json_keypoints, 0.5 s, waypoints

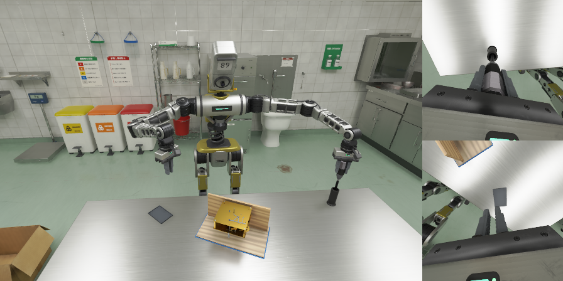R 432 -298 1051, 0 0 -100, 77 -64 0, 12. L 432 590 985, 1 -1 -100, -34 -94 1, 33. Base. Camera 1335 -190 1650, -89 9 -44, 11 99 0
{"right": {"points": [432.1, -297.9, 1171.0, 419.4, -288.0, 1051.0, 444.2, -308.7, 1051.0]}, "left": {"points": [429.9, 591.0, 1105.2, 422.6, 565.0, 985.4, 440.6, 614.4, 985.1]}, "base": [0.0, 0.0, 0.000]}

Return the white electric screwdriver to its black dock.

{"right": {"points": [432.0, -298.1, 1170.9, 419.3, -288.1, 1050.9, 444.1, -308.9, 1050.9]}, "left": {"points": [430.8, 591.8, 1053.6, 425.1, 570.5, 933.7, 439.8, 610.6, 933.5]}, "base": [0.0, -0.1, -0.001]}
